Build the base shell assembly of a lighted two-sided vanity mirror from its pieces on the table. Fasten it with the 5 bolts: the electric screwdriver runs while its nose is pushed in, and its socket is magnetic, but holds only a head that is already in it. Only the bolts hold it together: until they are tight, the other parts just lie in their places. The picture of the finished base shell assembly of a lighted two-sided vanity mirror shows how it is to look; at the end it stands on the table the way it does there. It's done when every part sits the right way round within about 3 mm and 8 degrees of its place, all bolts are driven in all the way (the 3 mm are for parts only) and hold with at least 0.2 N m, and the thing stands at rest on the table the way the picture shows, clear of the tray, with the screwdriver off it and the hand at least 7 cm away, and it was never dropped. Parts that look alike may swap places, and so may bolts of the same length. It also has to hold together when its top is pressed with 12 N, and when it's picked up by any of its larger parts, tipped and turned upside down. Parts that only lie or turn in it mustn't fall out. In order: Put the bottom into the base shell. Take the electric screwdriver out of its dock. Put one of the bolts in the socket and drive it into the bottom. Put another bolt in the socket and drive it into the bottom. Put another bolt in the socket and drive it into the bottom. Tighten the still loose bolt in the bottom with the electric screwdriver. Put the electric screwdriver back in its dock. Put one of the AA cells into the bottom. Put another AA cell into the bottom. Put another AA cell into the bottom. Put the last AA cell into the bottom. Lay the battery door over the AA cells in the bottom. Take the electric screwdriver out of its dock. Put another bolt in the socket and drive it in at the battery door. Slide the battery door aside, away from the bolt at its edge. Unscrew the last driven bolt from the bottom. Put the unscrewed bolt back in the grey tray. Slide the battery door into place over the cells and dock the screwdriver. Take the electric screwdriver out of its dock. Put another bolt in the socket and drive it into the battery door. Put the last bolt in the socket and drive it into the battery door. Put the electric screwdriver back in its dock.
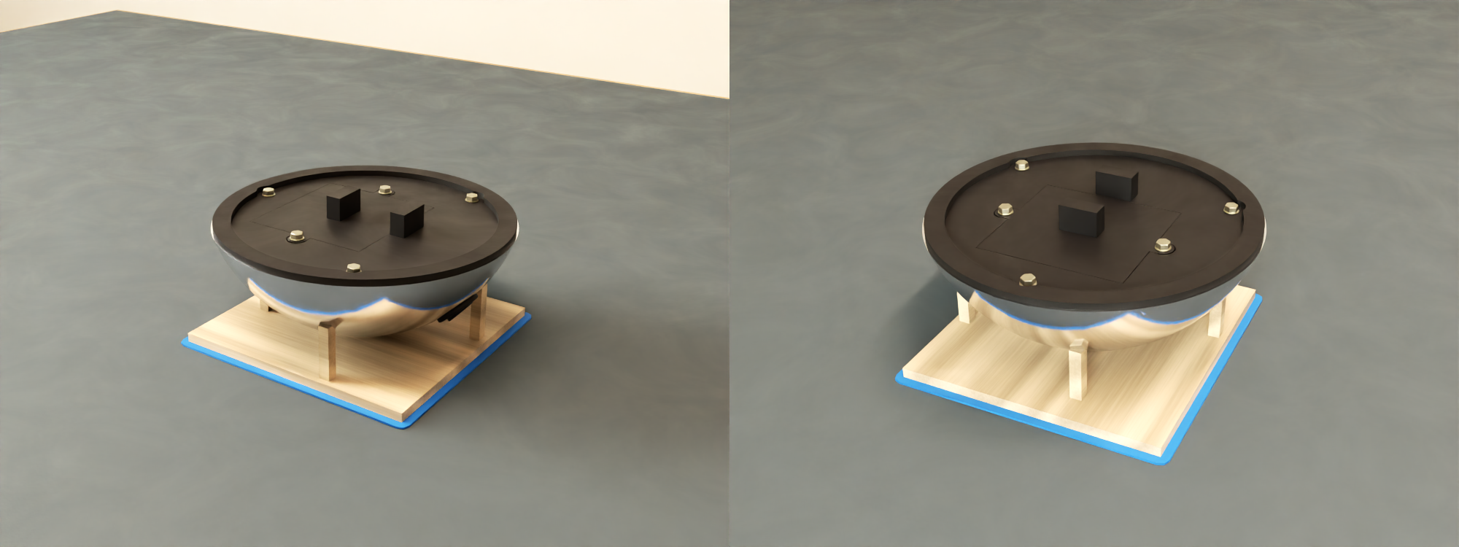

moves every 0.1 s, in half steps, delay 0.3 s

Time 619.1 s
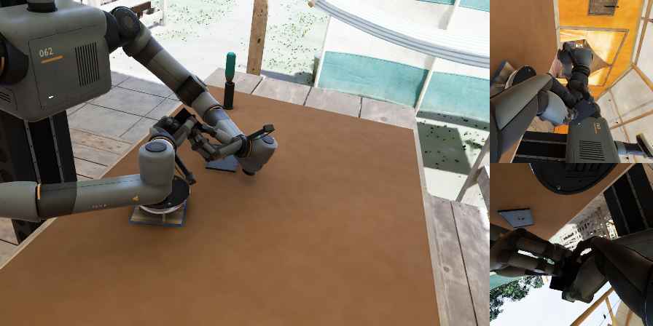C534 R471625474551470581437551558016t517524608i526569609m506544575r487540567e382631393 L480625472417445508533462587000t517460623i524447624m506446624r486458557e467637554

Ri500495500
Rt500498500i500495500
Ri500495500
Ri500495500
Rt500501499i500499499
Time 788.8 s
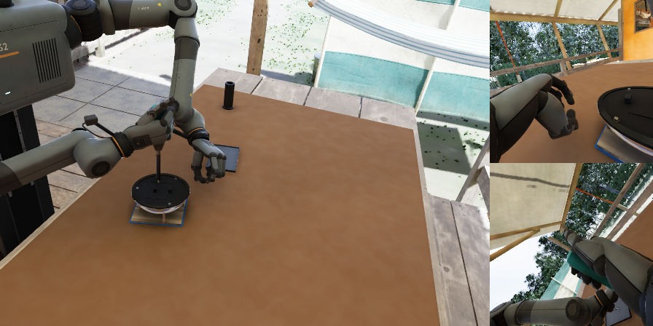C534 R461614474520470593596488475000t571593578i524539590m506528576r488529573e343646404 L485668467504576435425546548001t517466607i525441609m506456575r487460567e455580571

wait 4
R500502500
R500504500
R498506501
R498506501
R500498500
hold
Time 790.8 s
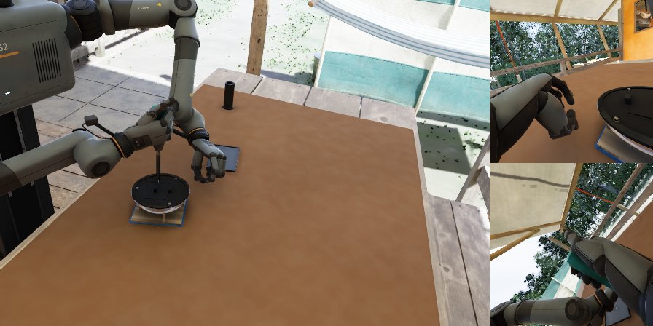C534 R461614474520470593596488475000t571593578i524539590m506528576r488529573e343645403 L485668467504576435425546548001t517466607i525441609m506456575r487460567e455580571

R498490501
hold
hold
hold
hold
hold
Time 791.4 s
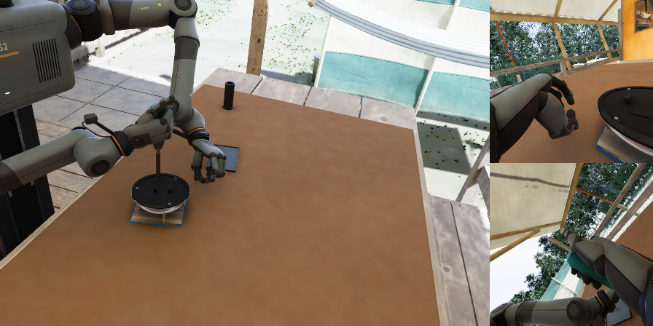C534 R461613474520470593596488475000t571593578i524539590m506528576r488529573e343646404 L485668467504576435425545548001t517466607i525441609m506456575r487460567e455580571

hold
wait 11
R500500500
R501500502
R501502502
R501500502r500501494
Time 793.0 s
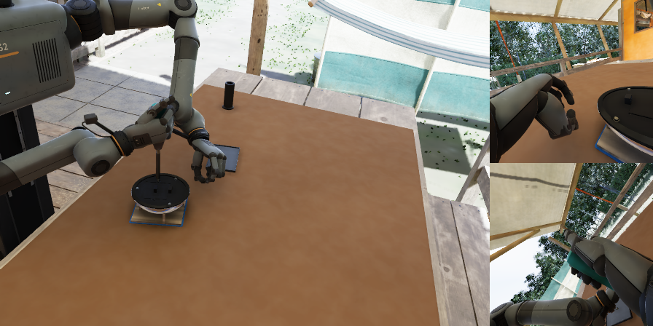C534 R461613474520470593596488475000t571593578i524539590m506528576r488529573e343646404 L485668467504576435425545548001t517466607i525441609m506456575r487460567e455580571

hold
hold
hold
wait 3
R498500501
R498502501
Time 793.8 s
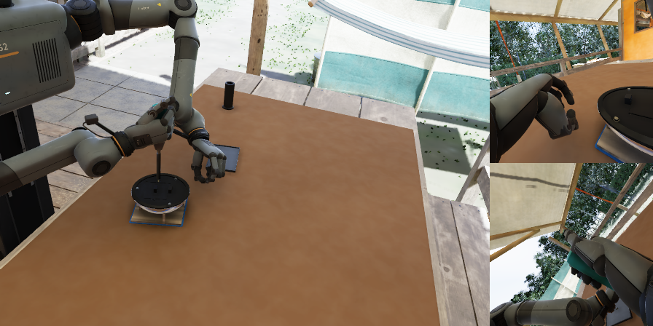C534 R461613475520470593596488475000t571593578i524539590m506528576r488529572e343646404 L485668467504576435425545548001t517466607i525441609m506456575r487460567e455580571

R498504501
R500504500
R500498500
hold
hold
hold
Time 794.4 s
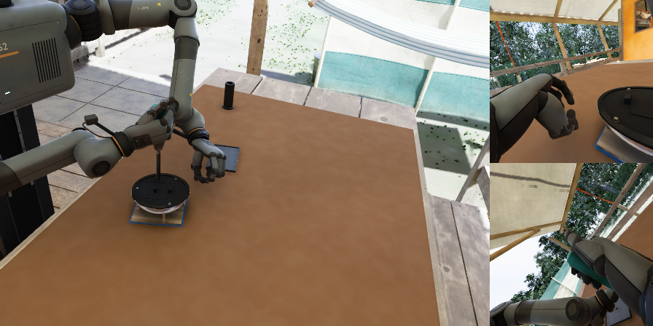C534 R461614475520470593596488475000t571593578i524539590m506528576r488529572e343646404 L484668467504576435425546548001t517466607i525441609m506456575r487460567e455580571

hold
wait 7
R503498503
R503500503
R499500503
R496500501
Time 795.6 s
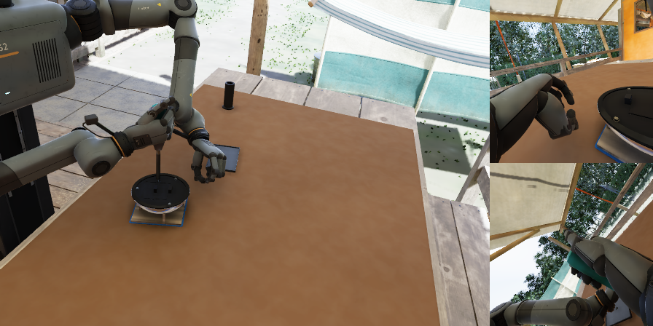C534 R461614475520470593596488475000t571593578i524539590m506528576r488528572e344646404 L485668467504576435425546548001t517466607i525441609m506456575r487460567e455580571

R496500501
R497500499
R497500497
hold
R499500496
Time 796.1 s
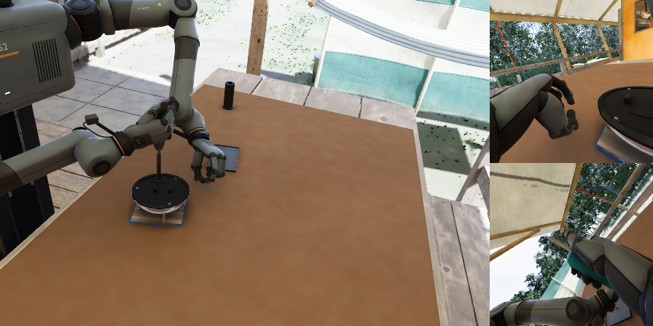C534 R461614475520470593596488475000t571593578i524539590m506528576r488528572e343646404 L484668467504576435425546548001t517466607i525441609m506456575r487460567e455580571

R501500496
R503498497
hold
R502498499
R503498501
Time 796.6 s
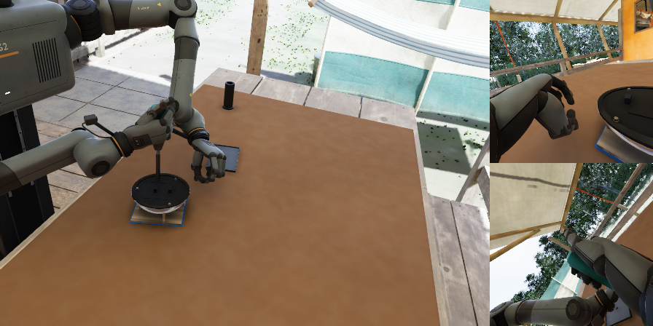C534 R461614475520470593596488475000t571593578i524539590m506528576r488528572e343645404 L484668467504576435425546548001t517466607i525441609m506456575r487460567e455580571

R501496504
hold
R497498503
R496500501
hold
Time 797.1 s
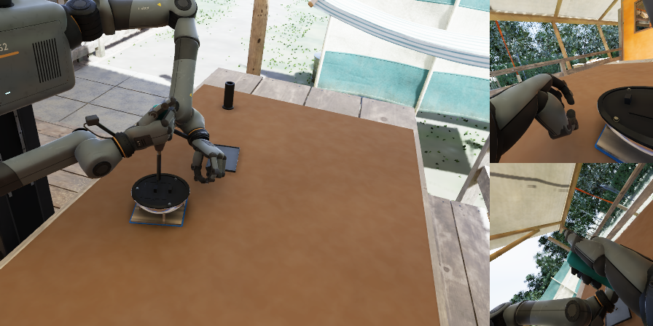C534 R461614475520470593596488475000t571593578i524539590m506528576r488528572e344646404 L484668467504576435425545548001t517466607i525441609m506456575r487460567e455580571

hold
hold
hold
hold
hold
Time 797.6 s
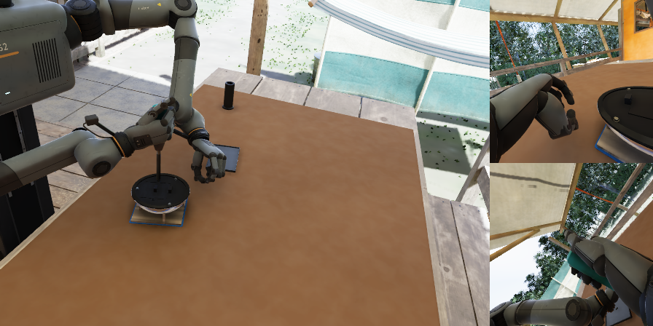C534 R461614475520470593596488475000t571593578i524539590m506528576r488528572e343646404 L485668467504576435425545548001t517466607i525441609m506456575r487460567e455580571

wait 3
R500502500
R500504500
R498504501
R498502501
R498502501
hold
R500502500
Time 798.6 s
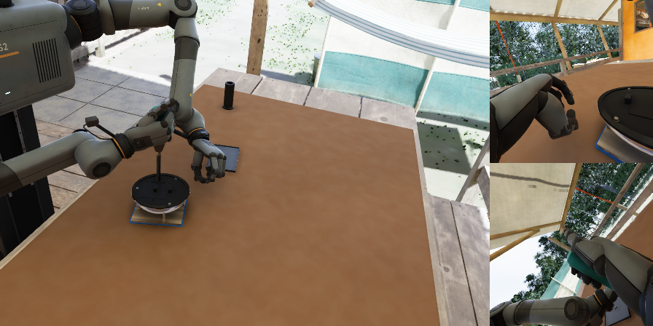C534 R461615475520470593596488475000t571593578i524539590m506528576r488528572e343646404 L485668467504576435425545548001t517466607i525441609m506456575r487460567e455580571

R500502500
R500498500
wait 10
R500500500
R500504500
R500508500
R500510500
R500510500
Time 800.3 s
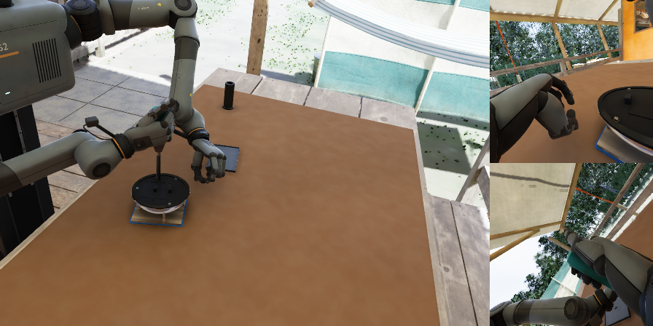C534 R461615475520470593596488475000t571593578i524539590m506528576r488528572e344645404 L484668467504576435425546548001t517466607i525441609m506456575r487460567e455580571

R500510500
R501510497
R501510497
hold
R501510497
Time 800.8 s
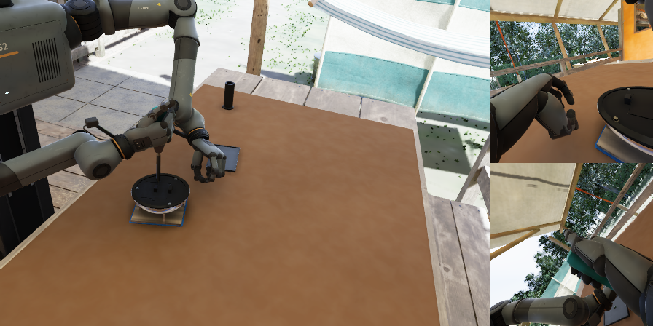C534 R461616475520470593596487475000t571593578i524539590m506528576r488528572e344645403 L484668467504576435425546548001t517466607i525441609m506456575r487460567e455580571

hold
R502512499
hold
R501510497
hold
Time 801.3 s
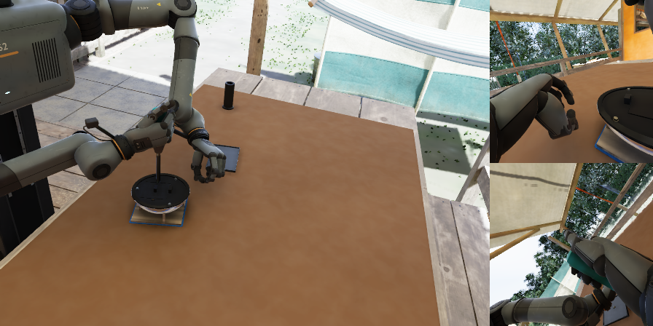C534 R461616475520471593596487475000t571593578i524539590m506528576r488528572e344645403 L484668467504576435425546548001t517466607i525441609m506456575r487460567e455580571

hold
R501512497
hold
hold
hold
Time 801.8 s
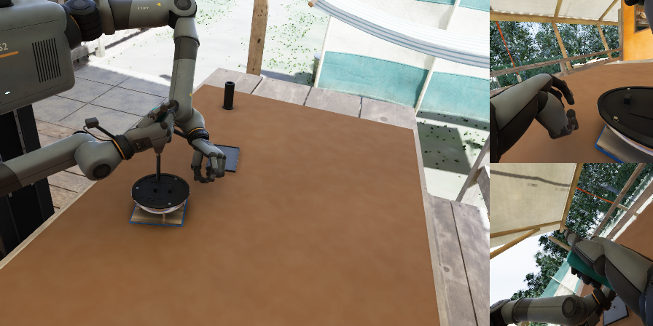C534 R461616475520471594596487476000t571593578i524539590m506528576r488528572e344645403 L484668467504576435425546548001t517466607i525441609m506456575r487460567e455580571

hold
hold
hold
hold
hold
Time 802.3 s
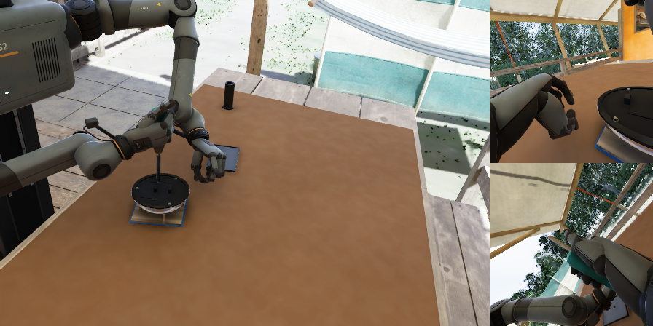C534 R461616475520471594596487476000t571593578i524539590m506528576r488528572e344645403 L484668467504576435425546548001t517466607i525441609m506456575r487460567e455580571

Rr500501494
hold
hold
hold
hold
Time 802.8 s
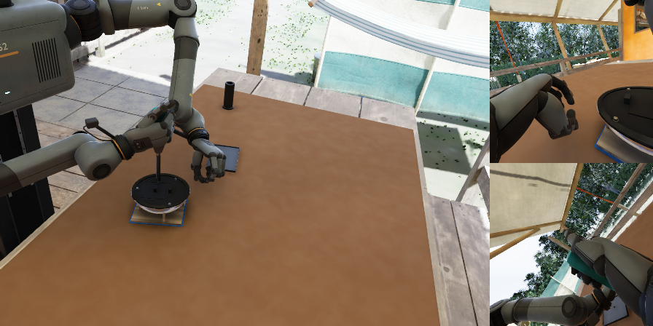C534 R461616475520471594596487476000t571593578i524539590m506528576r488528572e344645403 L484668467504576435425546548001t517466607i525441609m506456575r487460567e455580571

hold
R501514497
hold
R501512497
hold
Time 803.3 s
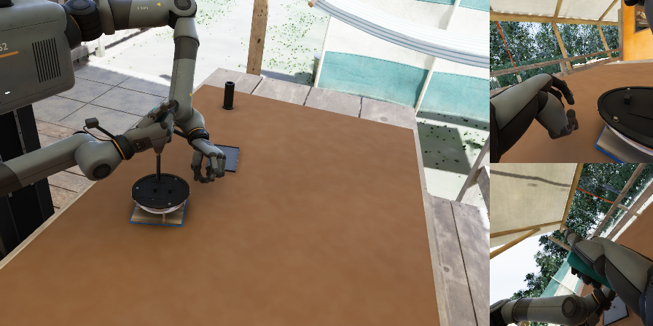C534 R461616475520471594596487476000t571593578i524539590m506528576r488528572e344645403 L484668467504576435425546548001t517466607i525441609m506456575r487460567e455580571

hold
hold
hold
hold
hold
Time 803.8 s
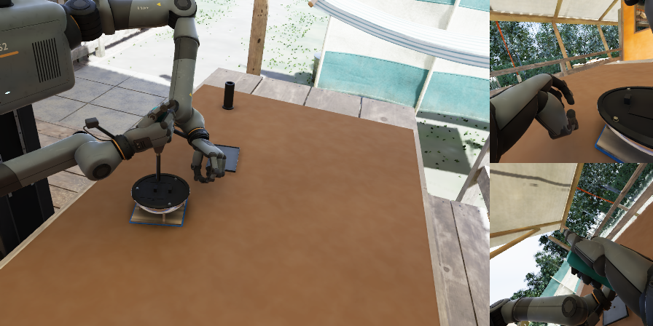C534 R461616475520471594596486476000t571593578i524539590m506528576r488528572e344645403 L484668467504576435425546548001t517466607i525441609m506456575r487460567e455580571

hold
hold
Rm500501493
hold
hold
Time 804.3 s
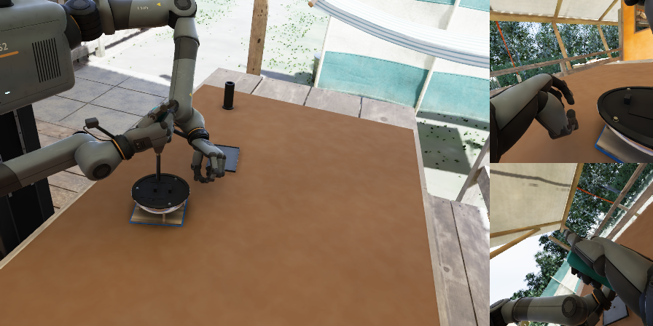C534 R461616475520471594596486476000t571593578i524539590m506528576r488528572e344645403 L484668467504576435425546548001t517466607i525441609m506456575r487460567e455580571

hold
hold
hold
hold
R502514495
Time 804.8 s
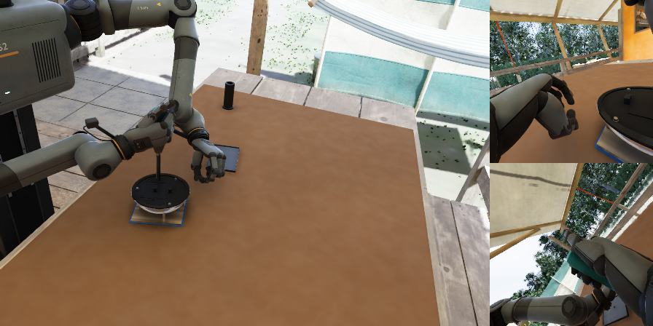C534 R461616475520471594596486476000t571593578i524539590m506528576r488528572e344645403 L484668467504576435425546548001t517466607i525441609m506456575r487460567e455580571

hold
hold
hold
hold
Rr500501494
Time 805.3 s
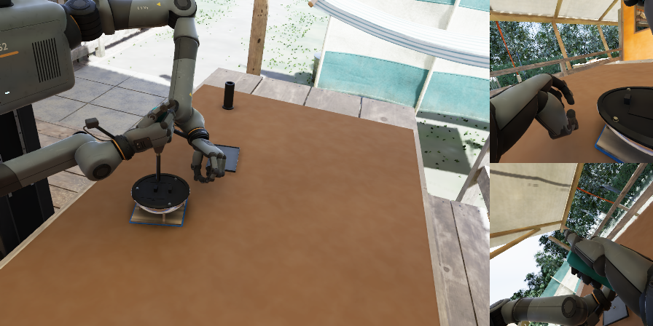C534 R461616475520471594596486476000t571593578i524539590m506528576r488528572e344644403 L484668467504576435425546548001t517466607i525441609m506456575r487460567e455580571

hold
hold
hold
R503512497
hold
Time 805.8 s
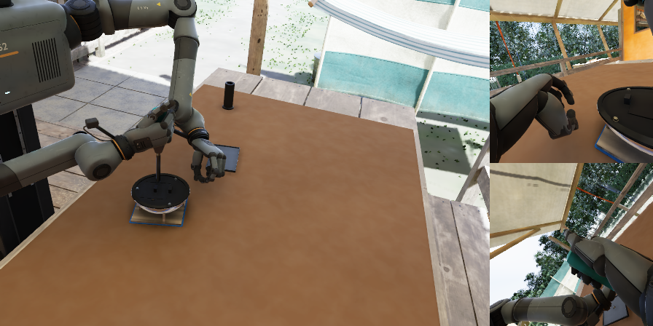C534 R461616475520471594596486476000t571593578i524539590m506528576r488528572e344645403 L484668467504576435425546548001t517466607i525441609m506456575r487460567e455580571

hold
R501510497
hold
hold
hold
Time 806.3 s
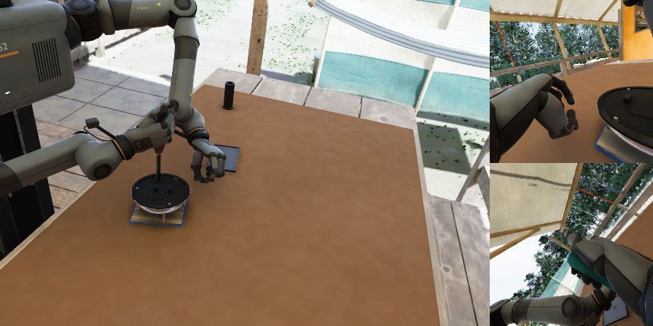C534 R461616475520471594596487476000t571593578i524539590m506528576r488528572e344645403 L484668467504576435425546548001t517466607i525441609m506456575r487460567e455580571

R499512498
hold
hold
hold
R501510496
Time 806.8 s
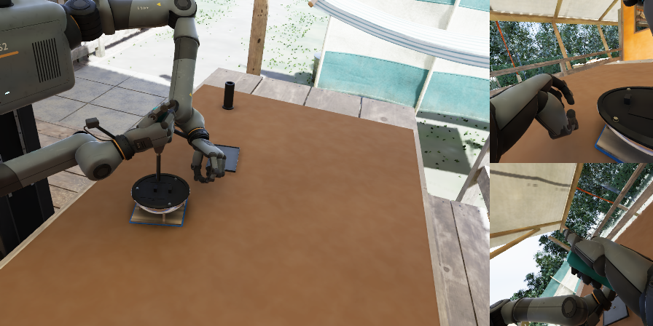C534 R461616475520471594596487476000t571593578i524539590m506528576r488528572e344645403 L484668467504576435425546548001t517466607i525441609m506456575r487460567e455580571

hold
R499512496503500503500
hold
R501512496
hold
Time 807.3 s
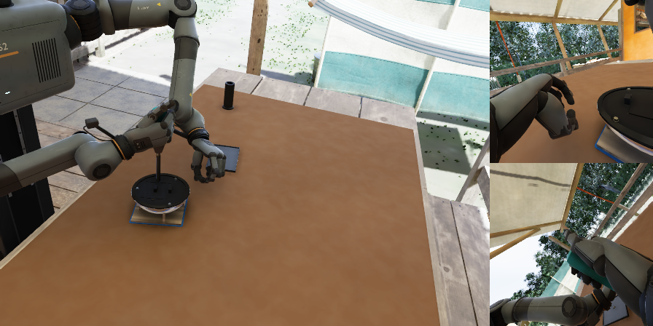C534 R461616475520471594596486476000t571593578i524539590m506528576r488528572e344645403 L484668467504576435425546548001t517466607i525441609m506456575r487460567e455580571

hold
R503512497
hold
hold
hold
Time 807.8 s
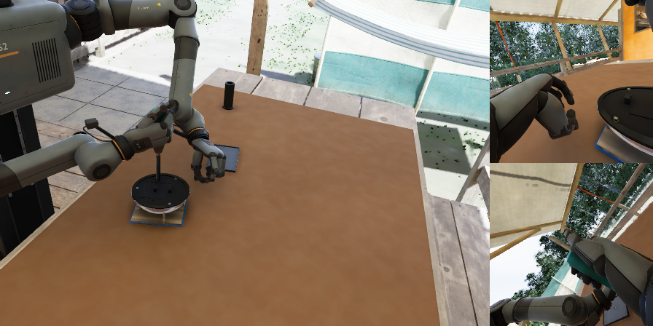C534 R461616475519471594596486476000t571593578i524539590m506528576r488528572e344644402 L484668467504576435425546548001t517466607i525441609m506456575r487460567e455580571

hold
hold
R501512497
hold
hold
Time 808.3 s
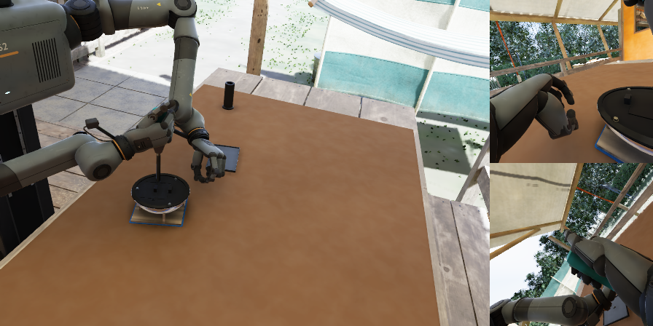C534 R461616475519471594596487476000t571593578i524539590m506528577r488528572e344644402 L484668467504576435425546548001t517466607i525441609m506456575r487460567e455580571

hold
hold
hold
hold
hold
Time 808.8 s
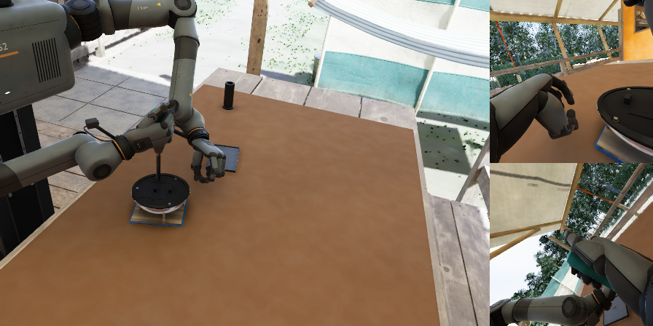C534 R461616475519471594596487476000t571593578i524539590m506528576r488528572e344644402 L484668467504576435425546548001t517466607i525441609m506456575r487460567e455580571

Re500494494
hold
hold
hold
hold
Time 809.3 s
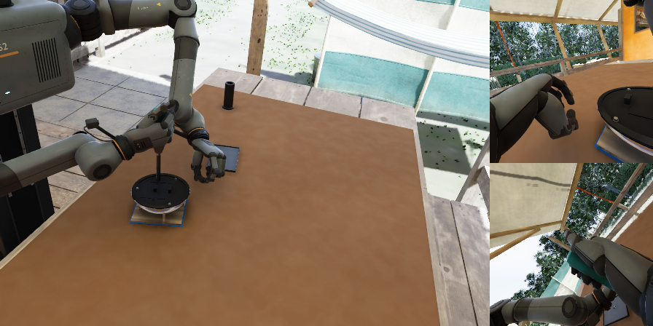C534 R461616475519471594596487476000t571593578i524539590m506528577r488528572e344644402 L484668467504576435425546548001t517466607i525441609m506456575r487460567e455580571

R502512499
R500512500
hold
hold
R499510498
